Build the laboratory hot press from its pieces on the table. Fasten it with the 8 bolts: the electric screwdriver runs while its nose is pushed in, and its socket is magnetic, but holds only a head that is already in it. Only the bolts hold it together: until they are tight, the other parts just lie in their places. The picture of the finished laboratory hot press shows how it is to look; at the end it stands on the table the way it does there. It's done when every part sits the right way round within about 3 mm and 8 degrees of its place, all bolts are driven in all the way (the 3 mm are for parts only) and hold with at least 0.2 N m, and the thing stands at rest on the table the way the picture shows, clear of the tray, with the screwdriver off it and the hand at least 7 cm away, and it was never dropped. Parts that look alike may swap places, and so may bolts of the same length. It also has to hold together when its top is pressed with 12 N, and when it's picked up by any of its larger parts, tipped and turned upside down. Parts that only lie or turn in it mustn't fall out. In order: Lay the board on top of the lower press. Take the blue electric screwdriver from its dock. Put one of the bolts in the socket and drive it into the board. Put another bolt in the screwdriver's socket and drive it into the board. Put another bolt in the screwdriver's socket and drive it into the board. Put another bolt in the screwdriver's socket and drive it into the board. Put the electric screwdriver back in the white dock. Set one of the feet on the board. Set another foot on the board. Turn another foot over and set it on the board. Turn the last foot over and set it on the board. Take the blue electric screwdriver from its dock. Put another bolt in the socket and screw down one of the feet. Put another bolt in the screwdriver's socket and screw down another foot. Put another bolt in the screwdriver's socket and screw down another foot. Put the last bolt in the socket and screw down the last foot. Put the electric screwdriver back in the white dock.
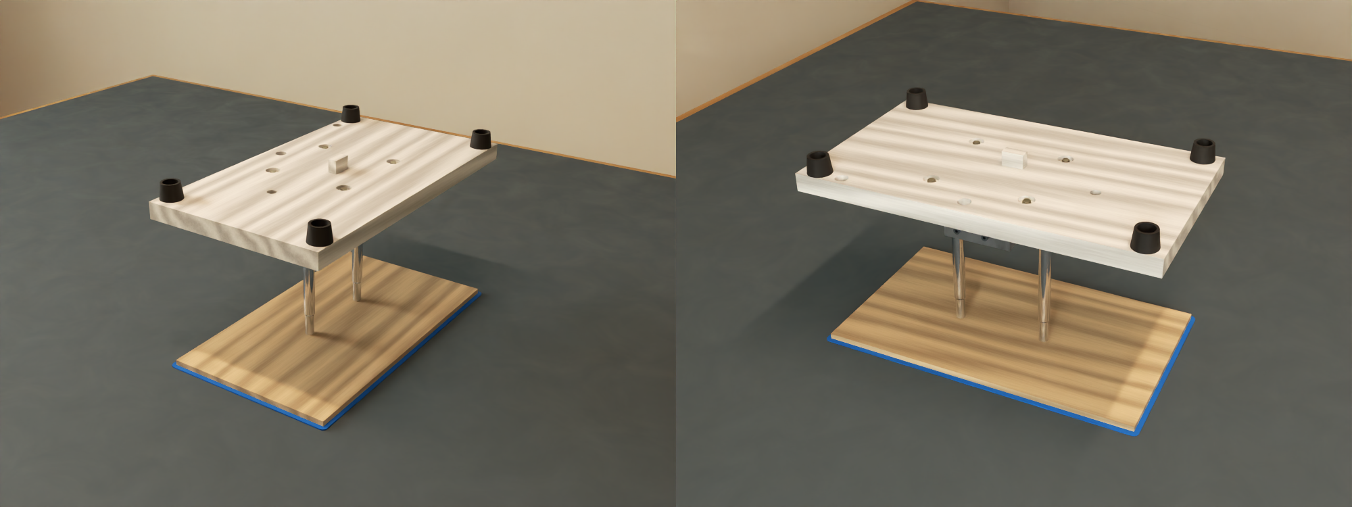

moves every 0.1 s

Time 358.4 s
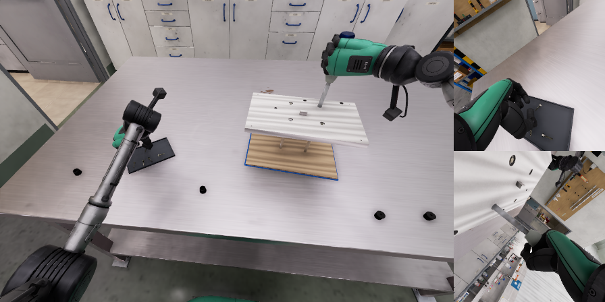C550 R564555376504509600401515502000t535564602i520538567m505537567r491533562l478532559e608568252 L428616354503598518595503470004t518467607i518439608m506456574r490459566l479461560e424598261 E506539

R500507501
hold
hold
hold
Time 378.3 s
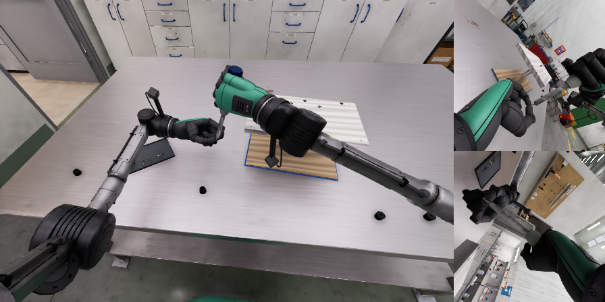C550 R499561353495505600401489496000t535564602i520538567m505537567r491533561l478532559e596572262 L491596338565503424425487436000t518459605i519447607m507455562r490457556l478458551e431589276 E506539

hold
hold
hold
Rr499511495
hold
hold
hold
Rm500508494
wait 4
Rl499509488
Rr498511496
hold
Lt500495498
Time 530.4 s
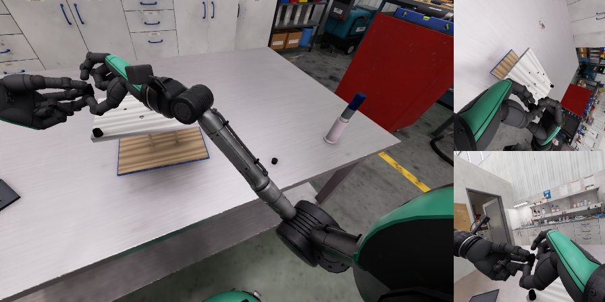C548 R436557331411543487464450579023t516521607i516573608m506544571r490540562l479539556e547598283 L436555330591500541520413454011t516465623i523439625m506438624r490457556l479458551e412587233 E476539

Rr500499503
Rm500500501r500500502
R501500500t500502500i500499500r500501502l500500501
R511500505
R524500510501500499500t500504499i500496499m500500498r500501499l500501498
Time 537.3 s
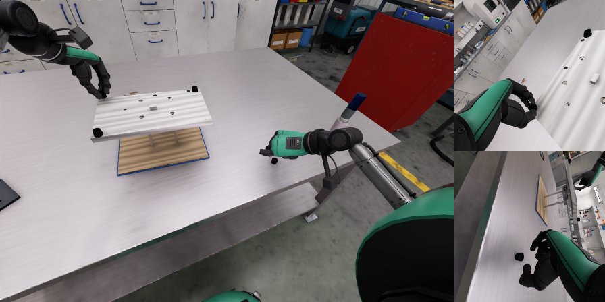C548 R548617349505587550401500510018t517524606i517570607m506544574r490540566l478539560e605585251 L420579366500600500490500401010t515464623i524439625m507439625r490457556l479458551e414553260 E476539

L500505500
L500504500
L500502500
L500502500
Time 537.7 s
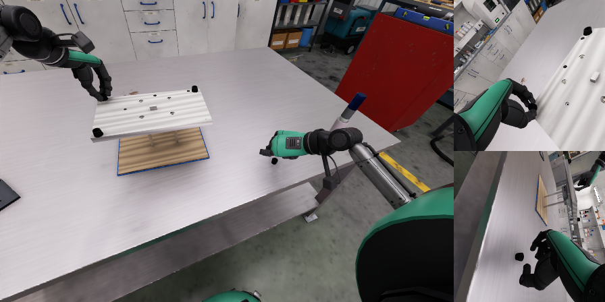C548 R548617349505587550401500510018t517524606i517570607m506544574r490540566l478539560e605585251 L420581366500600500490500401010t515464623i524439625m507439625r490457556l479458551e414554260 E476539

hold
L500502500t501494498
hold
L500502500
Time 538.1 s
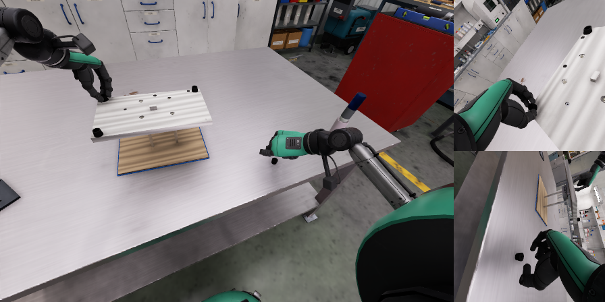C548 R548617349505587550401500510018t517524606i517570607m506544574r490540566l478539560e605585251 L420582366500600500490500401010t516465623i524439625m507439625r490457556l479458551e414554260 E476539

L500502500
L500500500
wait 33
Lm499503499
hold
hold
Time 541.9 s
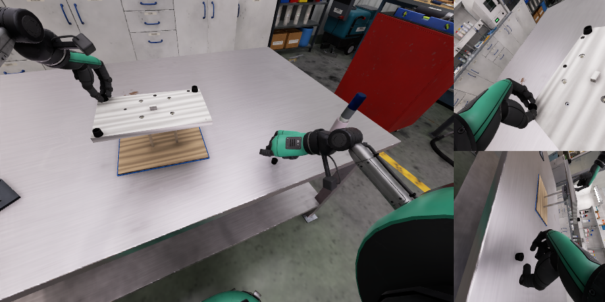C548 R548617349505587550401500510018t517524606i517570607m506544574r490540566l478539560e605585251 L420582366500600500490500401010t516464623i524439625m506439625r490457556l479458551e414554260 E476539

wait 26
Lt500494499
hold
hold
Lt500493498m501504499
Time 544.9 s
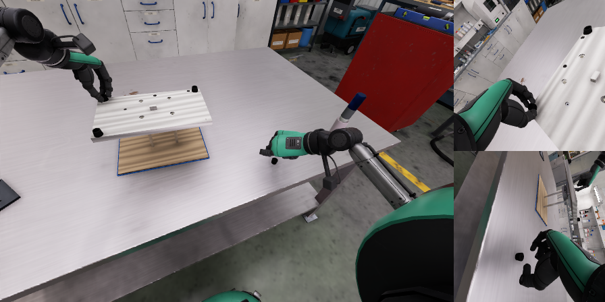C548 R548617349505587550401500510018t517524606i517570607m506544574r490540566l478539560e605585251 L420582366500600500490500401010t516464624i524439625m506439625r490457556l479458551e414554260 E476539

hold
hold
Li499503499
hold
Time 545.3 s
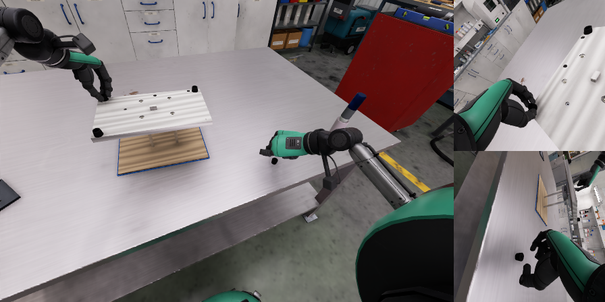C548 R548617349505587550401500510018t517524606i517570607m506544574r490540566l478539560e605585251 L420582366500600500490500401008t516463624i523440624m507439625r490457555l479458551e414554260 E476539

Li499503500
hold
hold
Lt500496499i500502500m500503499
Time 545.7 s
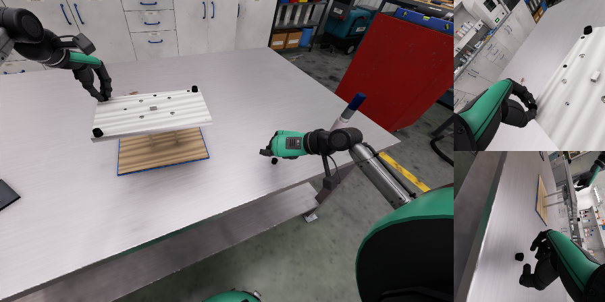C548 R548617349505587550401500510018t517524606i517570607m506544574r490540566l478539560e605585251 L420582366500600500490500401008t516463624i523440625m507439625r490457555l479458551e414554260 E476539

L500500499t500499500i500501500m500501500
Lt500501500i500499500m500499500
L500500500t500501500i500498500m500498500
Lt500502500i500497500m500498500
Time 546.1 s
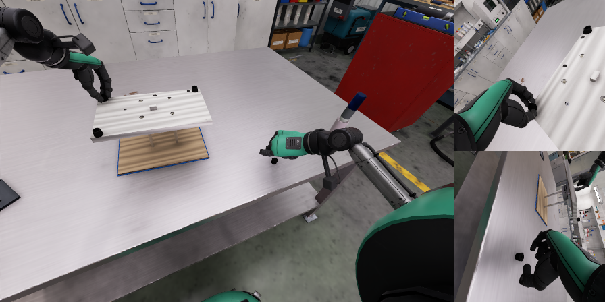C548 R548617349505587550401500510018t517524606i517570607m506544574r490540566l478539560e605585251 L420582366500600500490500401012t515465624i524438626m507438625r490457555l479458551e414554260 E476539

Lt500502500i500497500m500497500
Lt500507500i500494500m500494500r500501503l500501502
Lt500513500i500489500m500489500r500501505l500502504
Lt500514500i500490500m500490500r500501505l500501505
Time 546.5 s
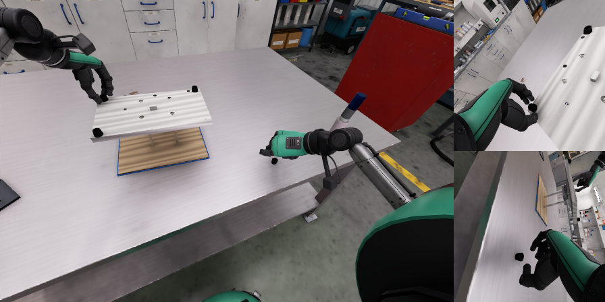C548 R548617349505587550401500510018t517524606i517570607m506544574r490540566l479539560e605585251 L420582366500600500490500401031t515475624i524429626m507429625r490458559l479460554e414554260 E476539

Lr500501506l500501505
Lr500501505l500501504
Li500499500r500501504l500501503
hold
hold
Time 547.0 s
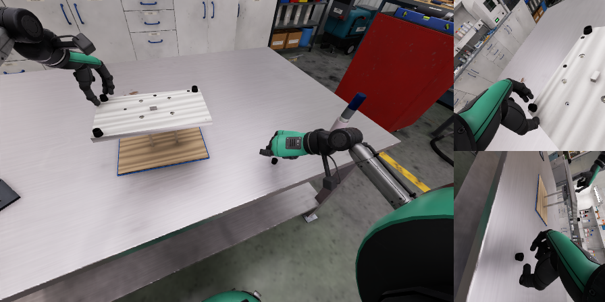C548 R548617349505587550401500510018t517524606i517570607m506544574r490540566l479539560e605585251 L420582366500600500490500401041t515481624i524425626m507425625r490460566l479461559e414554260 E476539

L501499500
hold
L500497499
L500494499
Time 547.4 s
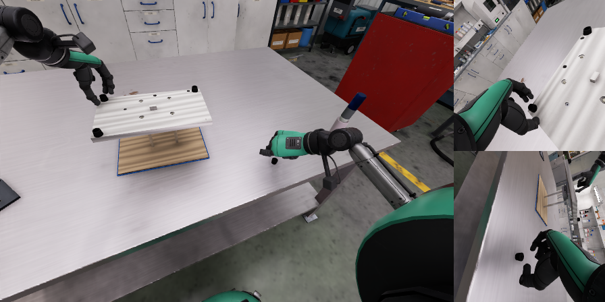C548 R548617349505587550401500510018t517524606i517570607m506544574r490540566l479539560e605585251 L420581366500600500490500401041t515481624i524425626m507425625r490460566l479461559e414554260 E476539

L500491500
L500489500
L499486498500501499500
L496480489501501496500
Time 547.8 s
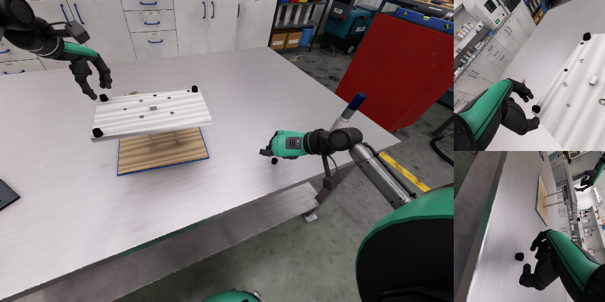C548 R548617349505587550401500510018t517524606i517570607m506544574r490540566l479539560e605585251 L420576365502600500489500401041t515481624i524425626m507425625r490460566l479461559e414552261 E476539

L492475478502502493500
L488480465503503490500
L486488455502503488500
L485494451502503487500
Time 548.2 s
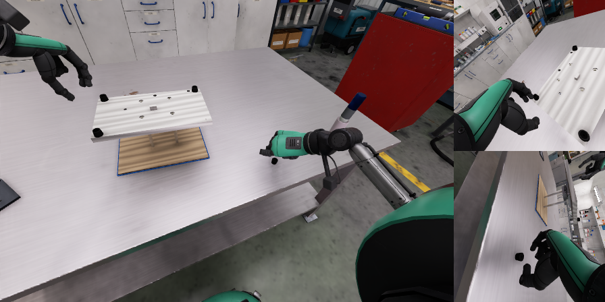C548 R548617349505587550401500510018t517524606i517570607m506544574r490540566l479539560e605585251 L416568350516599504486507401041t515481624i524425626m507425625r490460566l479461559e403558251 E476539

L485495450502503488500
L485495451502502490500
L486495451503502493500
L487496450505501496500
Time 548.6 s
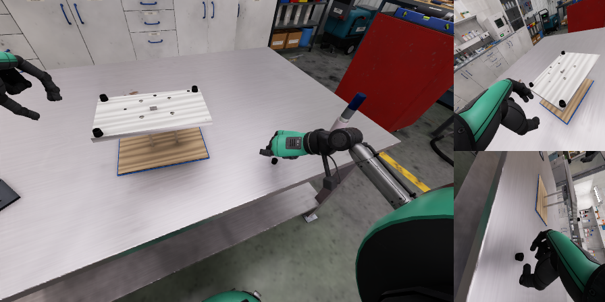C548 R548617349505587550401500510018t517524606i517570607m506544574r490540566l479539560e605585251 L410566329528596509485514402041t515481624i524425626m507425625r490460566l479461559e394567233 E476539

L487496449506500499500
L487495448506499503500e484505443
L488495448507499507500
L490495449508499509500
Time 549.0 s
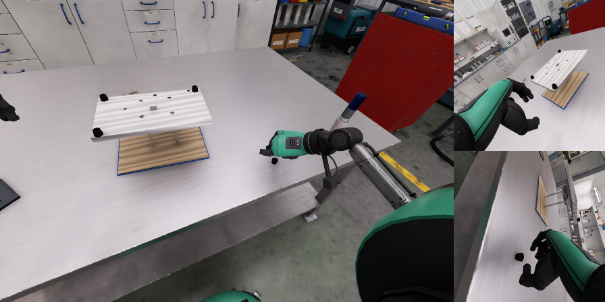C548 R548617352505587550401500510018t517524606i517570607m506544574r490540566l479539560e606585254 L405563310521596521485524404041t515481624i524425626m507425625r490460566l479461559e388569211 E476539

L491496450508499510500
L491496454507499510500e506502446
L492496459506500508500
L492497467505500505500
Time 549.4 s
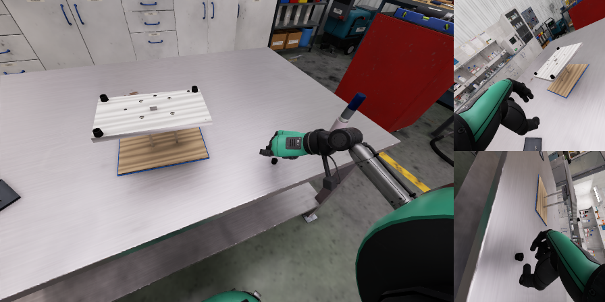C548 R548617350505587550401500510018t517524606i517570607m506544574r490540566l479539560e605585251 L400562290508594532483533407041t515481624i524425626m507425625r490460566l479461559e390572186 E476539

L493499476503500503500
L496500488
hold
hold
